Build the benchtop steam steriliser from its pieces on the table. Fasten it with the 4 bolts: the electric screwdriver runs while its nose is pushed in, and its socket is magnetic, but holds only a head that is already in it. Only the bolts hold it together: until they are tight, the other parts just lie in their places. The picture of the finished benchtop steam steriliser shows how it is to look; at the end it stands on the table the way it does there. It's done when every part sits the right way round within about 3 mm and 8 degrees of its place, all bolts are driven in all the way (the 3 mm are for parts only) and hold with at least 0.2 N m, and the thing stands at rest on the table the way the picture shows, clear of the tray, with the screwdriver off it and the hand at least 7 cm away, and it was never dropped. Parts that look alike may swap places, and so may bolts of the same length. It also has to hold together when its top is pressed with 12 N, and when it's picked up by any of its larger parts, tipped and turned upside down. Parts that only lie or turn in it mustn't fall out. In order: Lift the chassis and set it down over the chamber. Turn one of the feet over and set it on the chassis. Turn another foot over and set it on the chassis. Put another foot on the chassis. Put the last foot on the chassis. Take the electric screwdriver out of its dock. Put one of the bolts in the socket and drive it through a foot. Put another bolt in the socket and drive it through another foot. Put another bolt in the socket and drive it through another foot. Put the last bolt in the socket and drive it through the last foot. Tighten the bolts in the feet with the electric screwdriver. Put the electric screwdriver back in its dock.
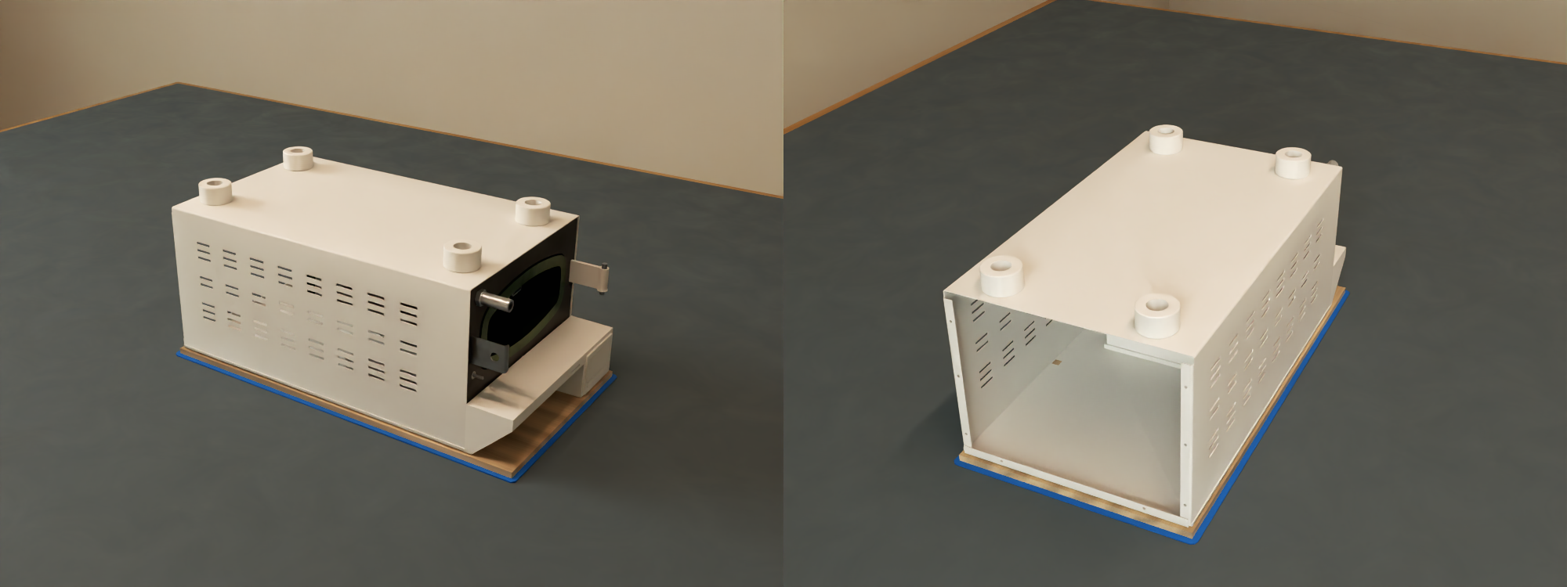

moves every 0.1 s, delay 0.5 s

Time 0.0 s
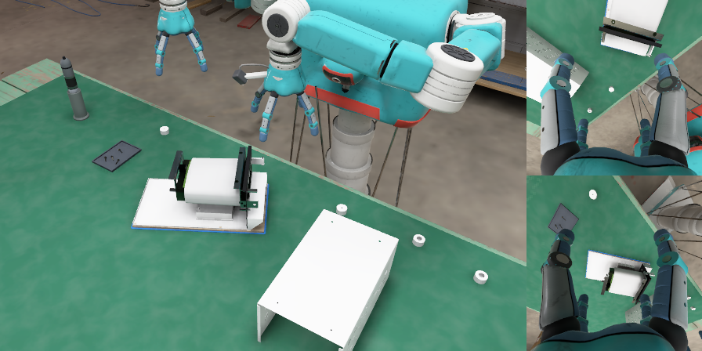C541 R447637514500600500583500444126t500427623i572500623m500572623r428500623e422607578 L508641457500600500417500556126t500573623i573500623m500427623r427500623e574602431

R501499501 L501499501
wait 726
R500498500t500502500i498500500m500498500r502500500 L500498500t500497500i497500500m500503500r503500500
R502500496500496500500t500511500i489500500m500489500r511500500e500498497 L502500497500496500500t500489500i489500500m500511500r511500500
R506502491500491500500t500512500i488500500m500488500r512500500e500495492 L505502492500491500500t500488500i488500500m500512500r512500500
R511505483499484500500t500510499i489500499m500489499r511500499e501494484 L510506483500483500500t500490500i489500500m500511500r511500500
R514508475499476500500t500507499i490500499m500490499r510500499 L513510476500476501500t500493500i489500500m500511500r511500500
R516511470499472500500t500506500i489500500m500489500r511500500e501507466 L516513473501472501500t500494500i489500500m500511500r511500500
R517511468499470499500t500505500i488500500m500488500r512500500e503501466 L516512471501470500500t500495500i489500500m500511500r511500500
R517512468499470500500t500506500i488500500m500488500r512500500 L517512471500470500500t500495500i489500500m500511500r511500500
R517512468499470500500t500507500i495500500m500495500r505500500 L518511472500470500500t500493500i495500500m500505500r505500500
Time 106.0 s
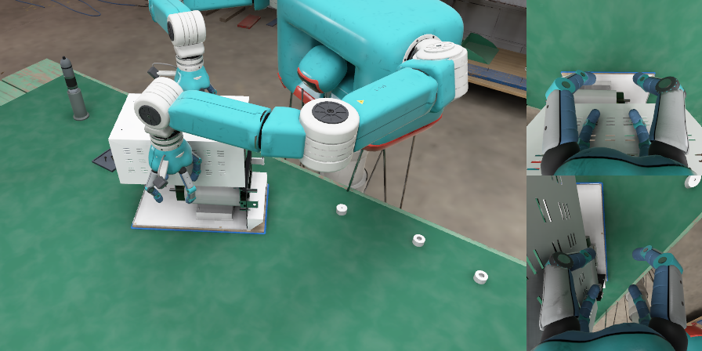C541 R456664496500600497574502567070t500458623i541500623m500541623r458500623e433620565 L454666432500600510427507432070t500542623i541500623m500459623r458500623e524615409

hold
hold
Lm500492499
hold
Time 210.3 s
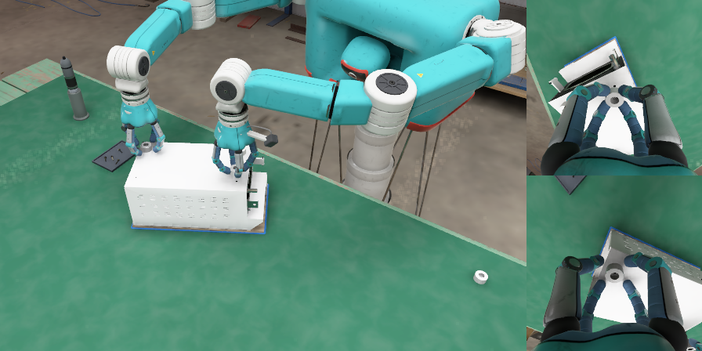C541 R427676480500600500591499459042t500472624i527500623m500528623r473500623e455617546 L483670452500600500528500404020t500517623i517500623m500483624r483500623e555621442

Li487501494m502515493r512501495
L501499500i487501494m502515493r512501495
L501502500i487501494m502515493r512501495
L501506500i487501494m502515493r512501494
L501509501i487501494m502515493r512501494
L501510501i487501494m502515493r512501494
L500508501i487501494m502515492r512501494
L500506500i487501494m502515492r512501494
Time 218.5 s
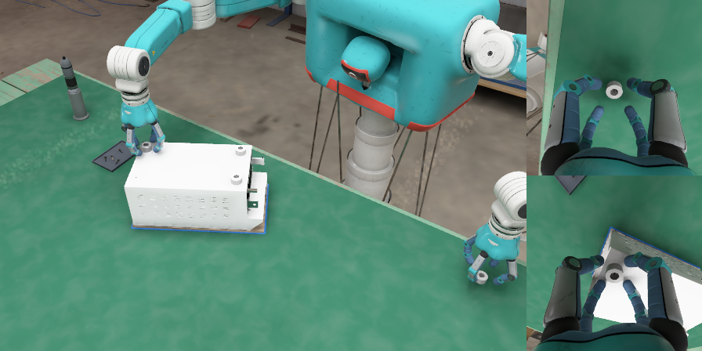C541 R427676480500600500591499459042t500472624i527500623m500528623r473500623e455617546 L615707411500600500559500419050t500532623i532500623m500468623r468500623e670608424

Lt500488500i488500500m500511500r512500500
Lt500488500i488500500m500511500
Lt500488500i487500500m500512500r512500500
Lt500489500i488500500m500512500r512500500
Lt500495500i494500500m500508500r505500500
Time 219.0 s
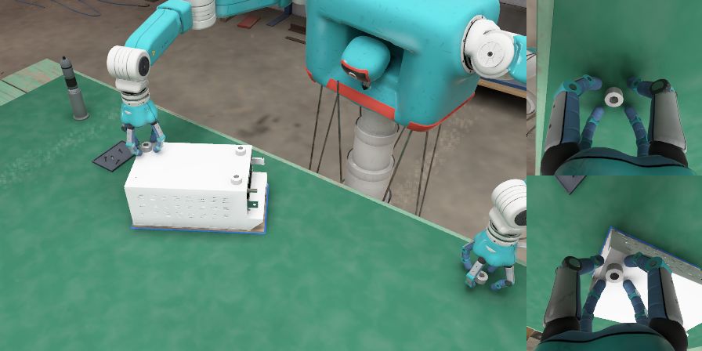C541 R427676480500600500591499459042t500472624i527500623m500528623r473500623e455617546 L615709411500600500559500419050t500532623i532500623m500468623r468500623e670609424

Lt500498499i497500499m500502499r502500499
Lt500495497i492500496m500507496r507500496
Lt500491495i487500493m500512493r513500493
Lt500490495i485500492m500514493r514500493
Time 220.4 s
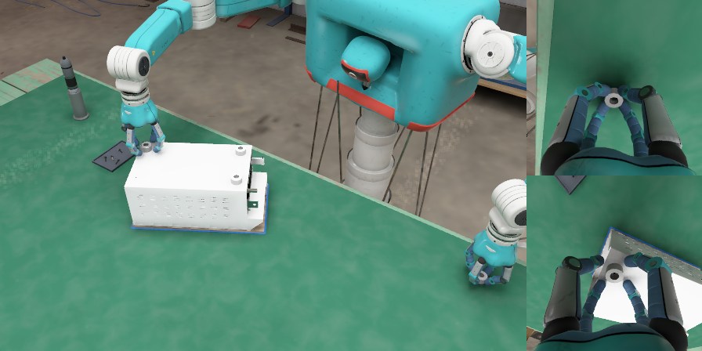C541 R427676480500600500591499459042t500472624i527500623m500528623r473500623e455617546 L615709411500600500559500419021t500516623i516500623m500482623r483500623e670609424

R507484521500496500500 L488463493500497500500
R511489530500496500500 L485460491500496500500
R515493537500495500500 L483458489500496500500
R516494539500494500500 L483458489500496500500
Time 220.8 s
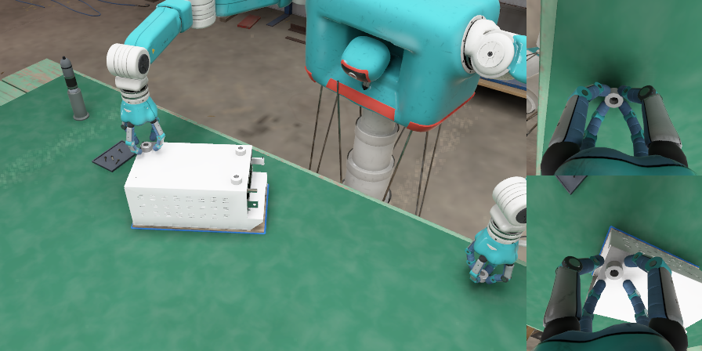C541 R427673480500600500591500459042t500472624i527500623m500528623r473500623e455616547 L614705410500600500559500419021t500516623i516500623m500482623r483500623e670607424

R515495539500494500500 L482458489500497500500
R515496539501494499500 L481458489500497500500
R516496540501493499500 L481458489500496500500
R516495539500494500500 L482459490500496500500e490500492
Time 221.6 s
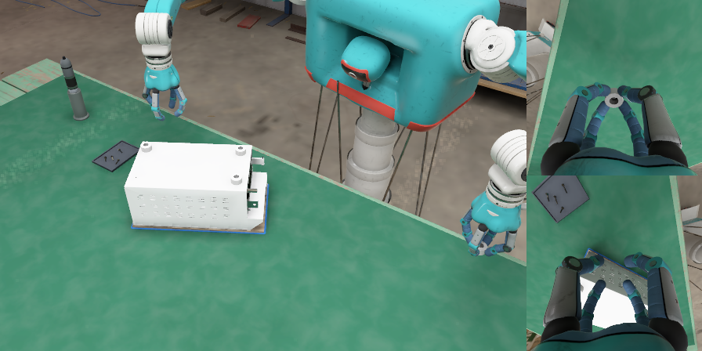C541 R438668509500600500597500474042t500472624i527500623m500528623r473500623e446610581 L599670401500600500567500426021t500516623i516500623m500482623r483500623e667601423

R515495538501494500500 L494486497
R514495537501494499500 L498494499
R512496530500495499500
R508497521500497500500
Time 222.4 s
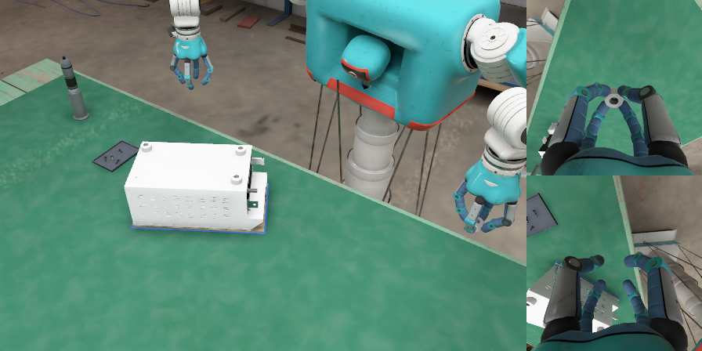C541 R451665542500600500600500492042t500472624i527500623m500528623r473500623e452603613 L591652396500600500572500431021t500516623i516500623m500482623r483500623e659602418

Lm499514493
R500499500500499500500 Lm499514493
Lm499513494
Lm499513494
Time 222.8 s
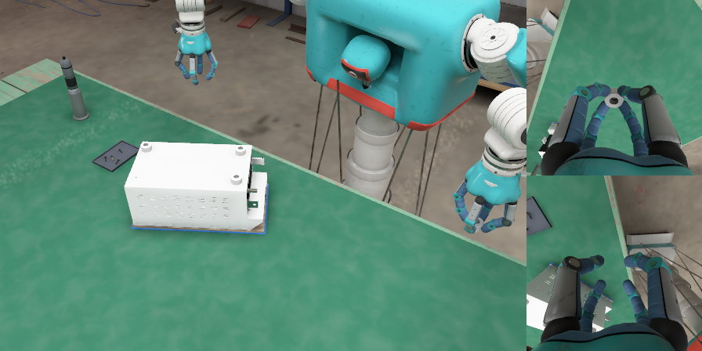C541 R452665544500600500600500493042t500472624i527500623m500528623r473500623e453602616 L591652396500600500572500431021t500516623i516500623m500482623r483500623e659602418

R501498501 Li487499494m499514494
Li487499494m499514494
Li487499494m499514494
Lm499514493
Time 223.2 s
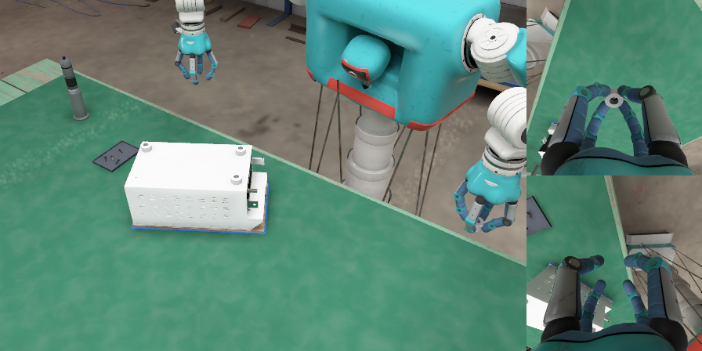C541 R452665544500600500600500493042t500472624i527500623m500528623r473500623e453602615 L591652396500600500572500431021t500516623i516500623m500482623r483500623e660602418

Lm499514493
Lm499514493
Li487499494m499514494r513499494
Li487499494m499514494r513499494
R500498501 L499498500i487499494m499514494r513499494 B500500497
R500498504500501500500 L496498500500501500500i487499494m499514493r513499494 B500500491
R500498509500502500500 L491498500500502500500i487499494m499514493r513499494 B500500482
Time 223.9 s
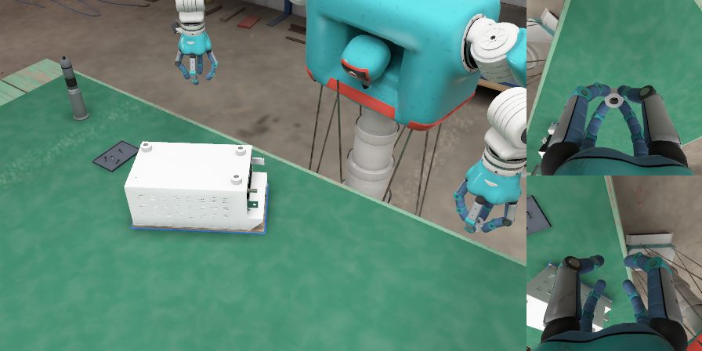C541 R452665544500600500600500493042t500472624i527500623m500528623r473500623e453602616 L591652396500600500572500431021t500516623i516500623m500482623r483500623e660602418

R501498515500503500500 L486498500500503500500i487499494m499514493r513499494 B500500473
R502499518500504500500 L482498501499503500500m499514493r513499493 B500499466
R501499517500504500500 L481499502500503500500i487499494m499514494r513499494 B500498459
R500499515500503500500 L482499502500503500500i487499494m499514494r513499494 B500497453
R501499515500503500500 L483499503500504500500i487499494m499514494r513499494 B500496446
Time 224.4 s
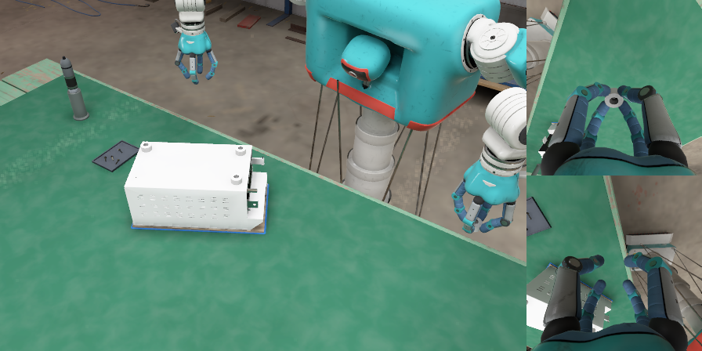C541 R452665548500600500599500490042t500472624i527500623m500528623r473500623e456601620 L585652395500600501569500428021t500516623i516500623m500482623r483500623e655603415

R503499515500503500500 L485498505i487499494m499514493r513499494 B500494441
R502498514500503500500 L485498506500503500500i487499494m499514493r513499494 B500493436
R502498514500502500500 L486499506i487499494m499514493r513499494 B500491431
R503498514500502500500 L488499507500502500500i487499494m499514493r513499494 B501489427
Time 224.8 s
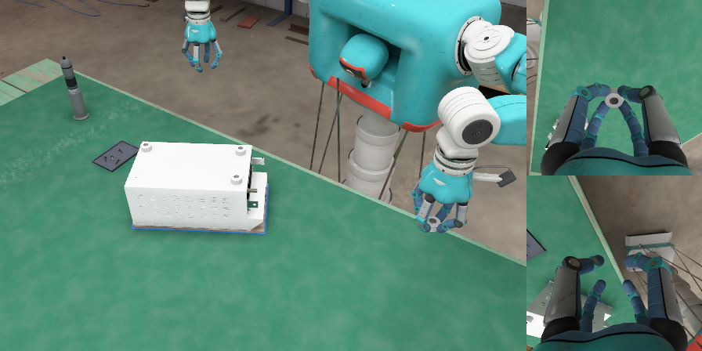C541 R455665569500600500596500473042t500472624i527500623m500528623r473500623e471599639 L561652396501600500557500418021t500516623i516500623m500482623r483500623e633608403

R503499513500502500500 L489499508500502500500i487499494m499514493r513499494 B502486424
R502499511500502500500 L490498508499502501500i487499494m499514493r513499494e490499501 B502485421
R502499509e509497503 L493498508i487499494m499514493r513499494 B503483420
R502499507500501500500 L497498506500501500500i487499494m499514493r513499494e495499502 B503480422
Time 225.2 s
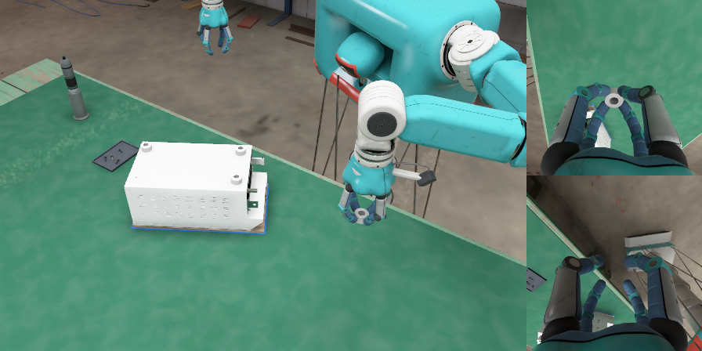C541 R463665593500600500589500454042t500472624i527500623m500528623r473500623e498596659 L533651403501600500539500408021t500516623i516500623m500482623r483500623e600610394

R500499505e504501500 L499500505i487499494m499514493r513499494 B502478426
R497497503500499500500 L502497502500499500500i487499494m499513493r513499494e502497499 B502476427
R498497503 L504498503i487499494m499513493r513499494 B502473425
R499501504 L502500505i487499494m499513494r513499494 B502471430
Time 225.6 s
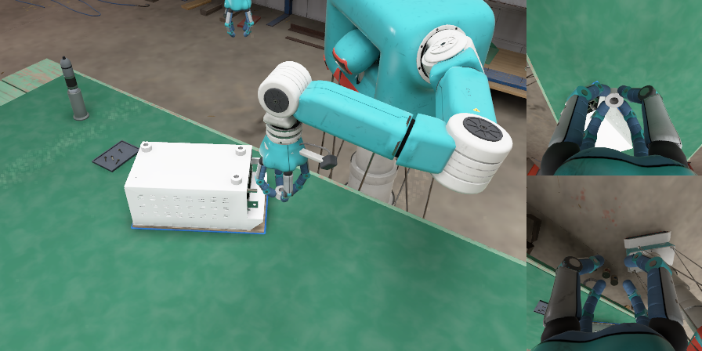C541 R481665622500600500574500433042t500472624i527500623m500528623r473500623e534594675 L498651420500600499514499401020t500516623i516500623m500482623r483500623e559611393

R496500503500499500500 L503498503500499500500i488499494m499513494r513499494 B501469435
R496498501 L506498498i488499494m499513494r513499494 B500467437
R495497501500498500500 L507499496500498501500i488499494m499513494r513499494 B500464444
R492499502 L507499496500498500500i488499494m499513494r513499494 B500462449
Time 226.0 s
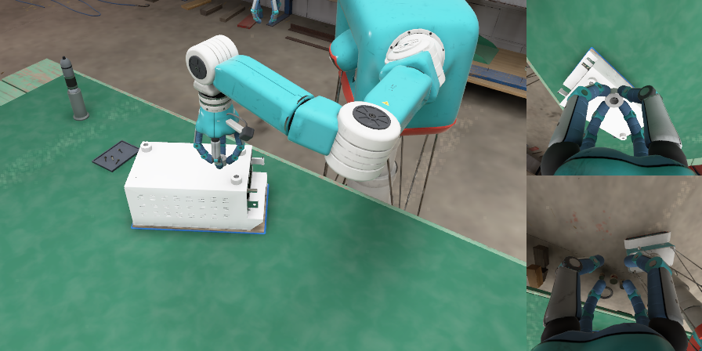C541 R508665646500600500552500415042t500472624i527500623m500528623r473500623e569594680 L468652447500600500485500401020t500516623i516500623m500482623r483500623e521610401

R492499501500498500500 L507498495500498500500i488499494m499513494r513499494 B500461454
R491498499500497500500 L507498492500497500500i488499494m499513494r513499494 B499458463
R487498499500496500500 L508499488500496500500i488499494m499513494r513499494 B498456473
R487498499500497500500 L509499487501497500500i488499494m499513494r513499494 B498455474
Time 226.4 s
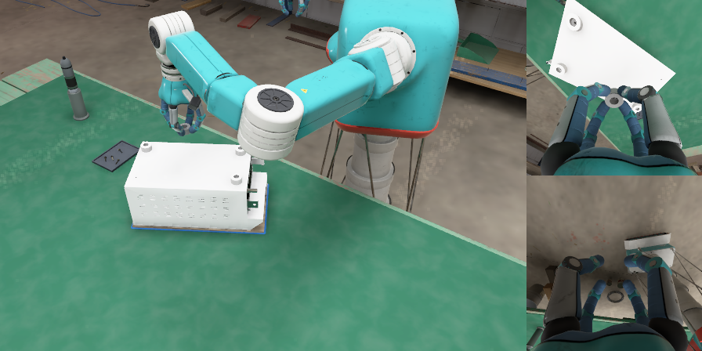C541 R527665658500600500536500407042t500472624i527500623m500528623r473500623e597594678 L452651469500600499467500405020t500516623i516500623m500482623r483500623e492610415

R493498501501498500500 L507498493501498500500i488499494m499513494r513499494 B497454475
R493499501500498500500 L505498495500498500500i488499494m499513494r513499494 B497452487
R490498498500497500500 L506499489500497500500i488499494m499513494r513499494 B496452489
R491498498 L507498489i488499494m498513494r513499494 B496451496
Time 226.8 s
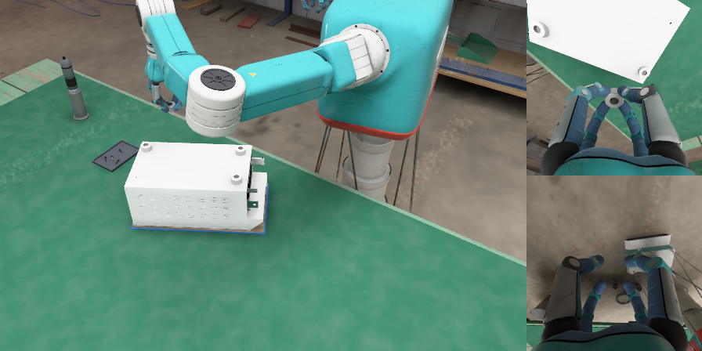C541 R541665665500600499524499403042t500472624i527500623m500528623r473500623e612596674 L443652487500600499456499410020t500516623i516500623m500482623r483500623e476608424

R490499498500498500500 L506497489500498500500i488499494m498513494r513499494 B497451501
R491499499500498500500 L504498491500498500500t500491495i488499494m498513494r513499494 B503451501
R494498500500498500500 L503499493500498499500i488499495m498513494r513499494 B512450506
R490499499500497500500 L502500492499498499500i488499494m498513494r513499493 B521451516
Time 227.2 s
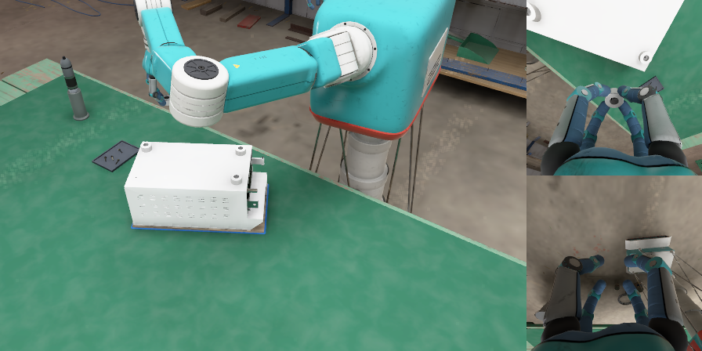C541 R546665667500600500519500402042t500472624i527500623m500528623r473500623e617598673 L440652494500600500452500412020t500516623i516500623m500482623r483500623e470607428

R485499498500497500500 L502500489499497500500i488499495m498513494r513499494 B528451520
R488499497500498500500 L502499489500497500500i488499494m498513494r513499494 B536452521
R493499497500499500500 L503498492i488499494m498513494r513499494 B544453522
R495499499500499500500 L500498496i488499494m498513494r513499494 B550454522
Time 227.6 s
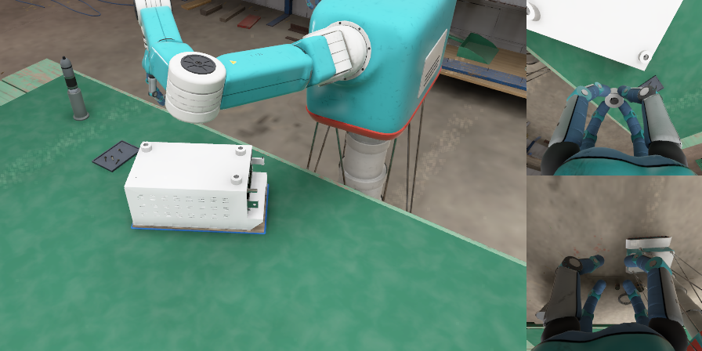C541 R544665669500600500520500402042t500472624i527500623m500528623r473500623e614599675 L439651495500600500452500412020t500516623i516500623m500482623r483500623e466604430

R496499499 L499499498i488499495m498513494r513499494 B556455522
R498498498 L499499497i488499495m498513494r513499494 B561456523
R499498498 L500498497i488499495m498513494r513499494 B565457523
R498499498 L499498497500499500500i488499494m498513494r513499494 B567459523
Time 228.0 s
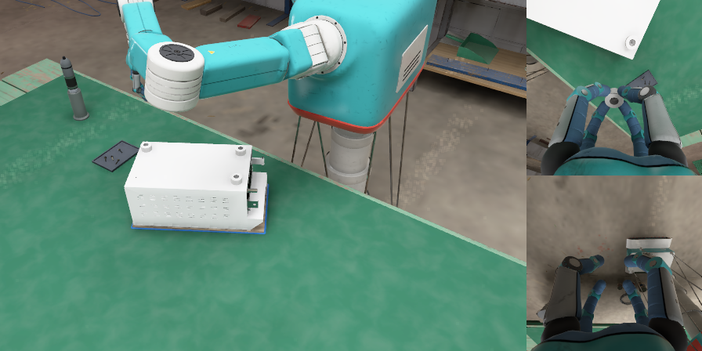C541 R525665677500600500523500403042t500472624i527500623m500528623r473500623e595600684 L425651500500600500455500411020t500516623i516500623m500482623r483500623e455602435

R498499498 L499499498i488499494m498513494r513499494 B568460523
R499498497 L499499497i488499494m498513494r513499494 B568461523
R499498497 L499498497i488499494m498513494r513499494 B566462524
R499498497 L500498497i488499494m498513494r513499494 B564464524
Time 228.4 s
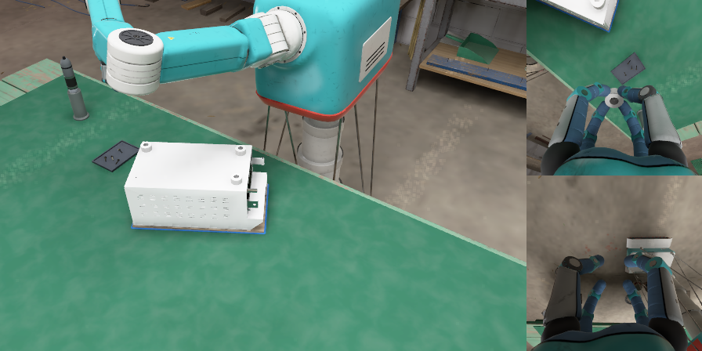C541 R503665688500600500523500403042t500472624i527500623m500528623r473500623e571601698 L404652512500600500455500411020t500516623i516500623m500482623r483500623e432601448

R500498497 L500498496i488499494m498513494r513499494 B561465524
R500498497 Li488499494m498513494r513499494 B556466524
R500498497 L500498497i488499494m498513494r513499494 B550467524
R500497497 L501497496i488499495m498513494r513499494 B544467524
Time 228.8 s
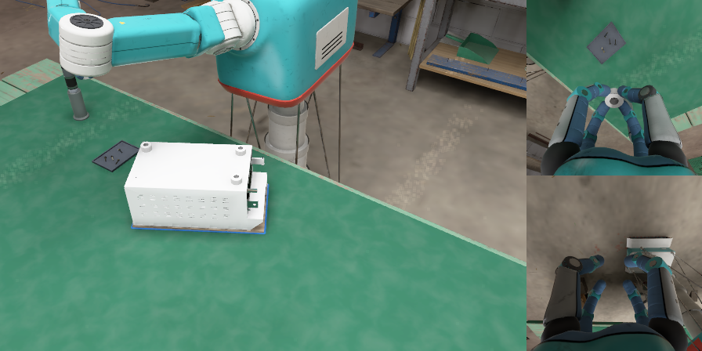C541 R473665705500600500523500403042t500472624i527500623m500528623r473500623e544601714 L374652528501600500456500410020t500516623i516500623m500482623r483500623e407601463

R500498497 L500498496i488499495m498513494r513499494 B537468524
R500499497 L500498497i488499495m498513494r513499494 B529468524
L501498497i488499494m498513494r513499494 B521469524
R501498497 Li488499494m498513494r513499494 B512469524
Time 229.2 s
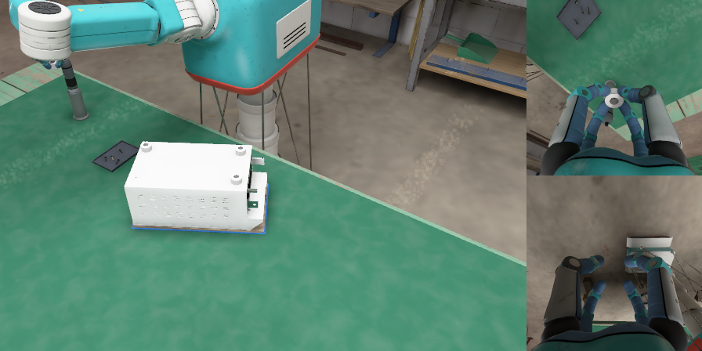C541 R453665716500600500523500403042t500472624i527500623m500528623r473500623e522601727 L354652539501600500456500410020t500516623i516500623m500482623r483500623e386600476

L502498498i488499494m498513494r513499494 B504469525
R500498497500499500500 L502498496i488499494m498513494r513499494 B500469528
R500498497 L502499495i488499494m498513494r513499494 B500470523
R501499499500500500500 L500500499i488499494m498513494r513499494 B502471524
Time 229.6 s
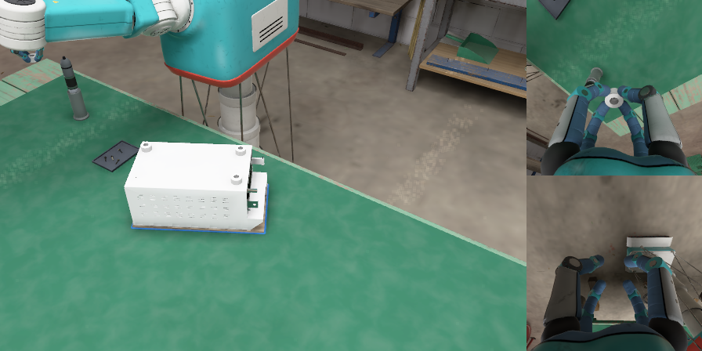C541 R438665723500600500523500403042t500472624i527500623m500528623r473500623e509601734 L339652546501600500456500410020t500516623i516500623m500482623r483500623e375600482

R497499498 L501499497500499500500i488499494m498513494r513499494 B503472538
R487498493500497500500 L506498485500497500500i488499494m498513494r513499494 B505472554
R481497489500495500500 L511498476500495500500i488499494m498513494r513499494 B506474559
R480499490500495500500 L509499479500495500500i488499494m498513494r513499494 B507475571
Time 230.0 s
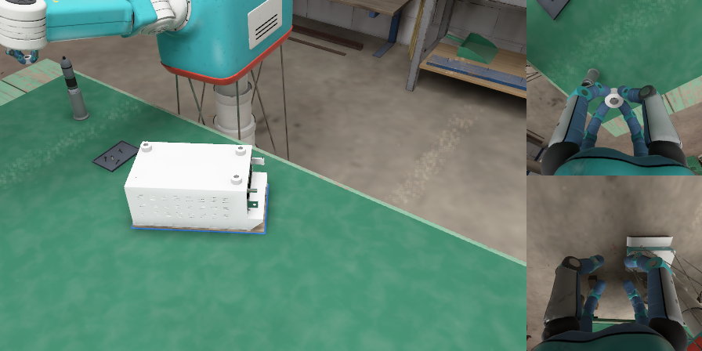C541 R431665721500600500529500404042t500472624i527500623m500528623r473500623e500602738 L341651540500600500460500408020t500516623i516500623m500482623r483500623e380599479

R479499488500495500500 L511499478500496500500i488499495m498513494r513499494 B509477583
R481499486500495500500 L514498477500496500500i488499495m498513494r513499494 B510479591
R483499485500496500500 L513498479500496500500i488499495m498513494r514499494 B510481599
R486499485500496500500 L512499482500496500500i488499494m498513494r514499494e522487501 B510484602
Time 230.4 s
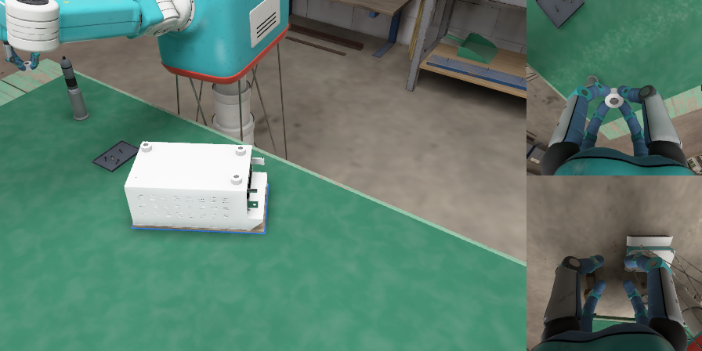C541 R417665718500600500537500407042t500472624i527500623m500528623r473500623e480603742 L345651529500600500469500405020t500516623i516500623m500482623r483500623e393595471

R490498487 L510498485500497500500i488499494m498513494r514499494 B511487603
R495498489500499501500 L506498489500498500500i488499494m498513494r514499493 B512490604
R498498492500499501500 L504498492i488499494m498513494r514499493 B513492604
R500499493 L502499494i488499494m498513494r514499493 B513495602
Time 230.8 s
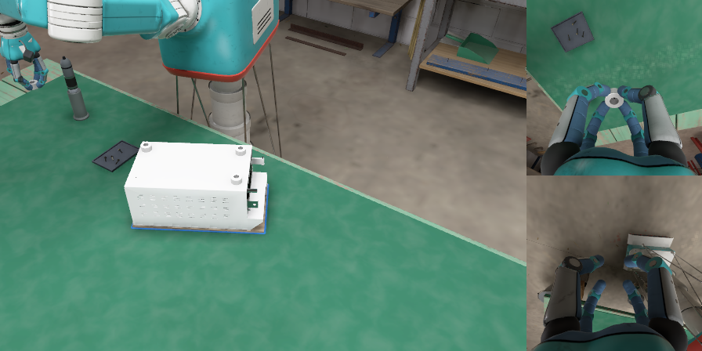C541 R380665701501600500562499422042t500472624i527500623m500528623r473500623e439606742 L364652499500600500497500400020t500516623i516500623m500482623r483500623e426586463

R502499496 L499499495i488499494m498513494r513499494 B513497598
R504499498500501500500 L497499496500501500500i488499495m498513494r513499494 B514500593
R506499501500502500500 L493499497500502500500i488499495m498513494r513499494 B514503586
R507499504500503500500 L490498498500503500500i488499494m498513494r514499493 B514505579
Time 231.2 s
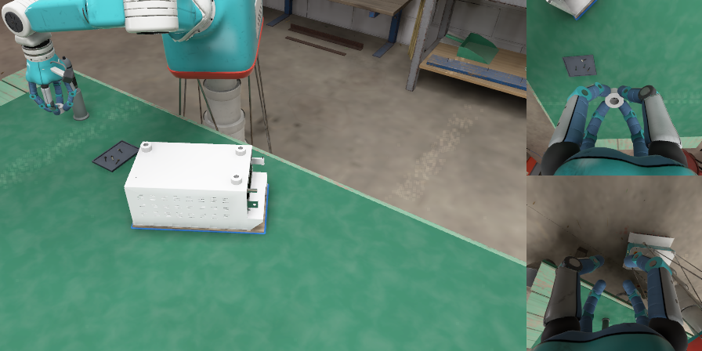C541 R350665674500600500581500442042t500472624i527500623m500528623r473500623e395607731 L390651475500600500525500403020t500516623i516500623m500482623r483500623e460583462

R507498508500503500500 L488498498500503500500i488499494m498513494r514499493 B513508569
R507498511500504500500 L484499499500504500500i488499494m498513494r514499493 B513510559
R507499514500505500500 L480499499500504500500i488499494m498513494r513499494 B512512547
R507499517500505500500 L476499498500505500500i488499494m498513494r513499494 B510514533
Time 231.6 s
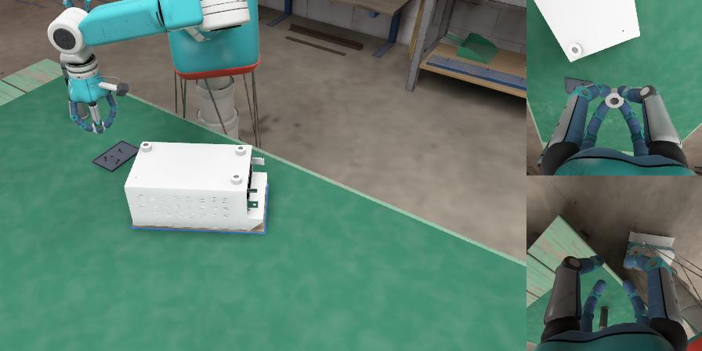C541 R331665645500600500593500463042t500472624i527500623m500528623r473500623e359607712 L417652462500600500547500412020t500516623i516500623m500482623r483500623e488584467

R507498520500505500500 L475498499499505500500i488499494m498513494r513499493 B508515523
R507498520500505500500 L476498500499505500500i488499494m498513494r513499493 B505516513
R506499518500505500500 L478498499500505500500i488499494m498513494r514499493 B502517506
R506498515500504500500 L484498500500504500500i488499494m498513494r514499494 B500518503
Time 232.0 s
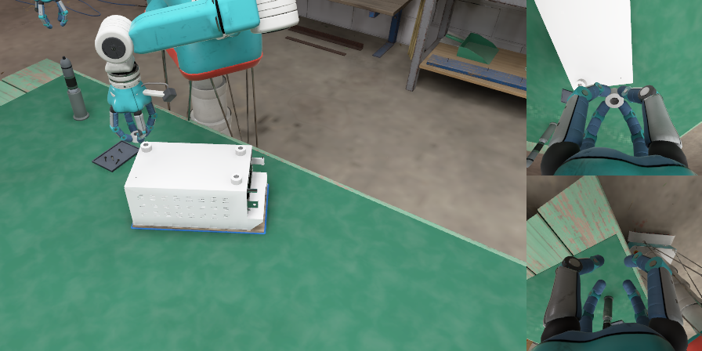C541 R322665625500600500597500476042t500472624i527500623m500528623r473500623e335606694 L434652456500600500559500419020t500516623i516500623m500482623r483500623e505590472

R505497510 L490498501i488499494m498513494r513499494
R503498506500501500500 L493499501500502500500i488499494m498513494r514499494
R501499504500501500500 L496499500i488499494m498513494r514499493
L498498500i489499494m498513494r514499493
